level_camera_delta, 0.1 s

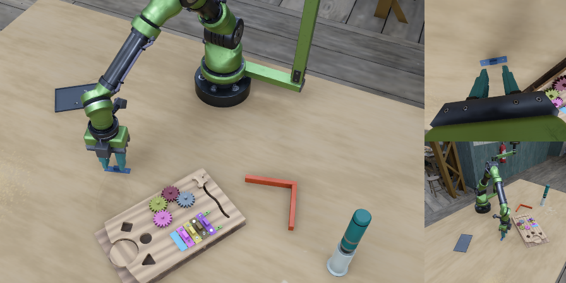R -250 943 694, 0 100 0, 99 0 -12, 32. Camera 993, 0 78 63, 100 0 0

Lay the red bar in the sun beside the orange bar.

R500504501
